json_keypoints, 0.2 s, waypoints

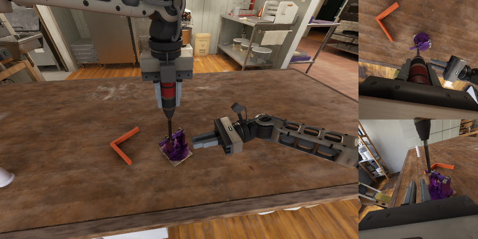R 410 -102 125, 1 98 -22, 100 -1 0, 12. L 451 -25 254, 1 0 -100, 0 -100 0, 37. Base. Camera 124 -11 469, 75 -10 -65, -13 -99 0
{"right": {"points": [409.4, -218.9, 150.6, 394.5, -101.6, 124.8, 426.2, -101.8, 124.7]}, "left": {"points": [449.8, -25.8, 373.7, 451.1, -53.7, 253.6, 451.2, 3.0, 253.8]}, "base": [0.0, 0.0, 0.000]}

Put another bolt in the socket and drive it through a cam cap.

{"right": {"points": [409.7, -218.9, 150.6, 394.6, -101.6, 124.8, 426.3, -101.8, 124.7]}, "left": {"points": [448.7, -25.8, 372.7, 450.1, -35.2, 252.6, 450.2, -15.2, 252.7]}, "base": [0.0, -0.1, 0.000]}
